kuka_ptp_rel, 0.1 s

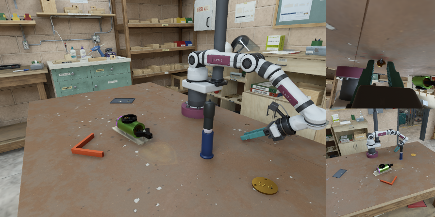R joints -92 82 46 -63 137 -63, 37 342 16, 21 -81 -55, 97 26 -1, 23. Camera 679 774 408, -48 -80 -35, -85 52 -3

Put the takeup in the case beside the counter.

PTP_REL {A1 -0.01, A2 -0.01, A3 0.10, A4 0.14, A5 -0.18, A6 0.16}
